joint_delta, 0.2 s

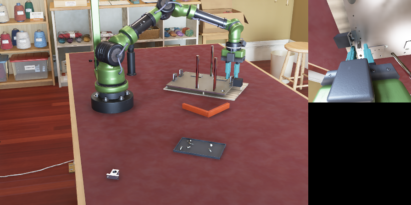R joints -31 59 -46 66 -115 -83 -39, 542 77 55, 0 -1 -100, -77 63 0, 26. Camera -162 -1522 617, 20 91 -37, 98 -22 -1

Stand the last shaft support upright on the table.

hold
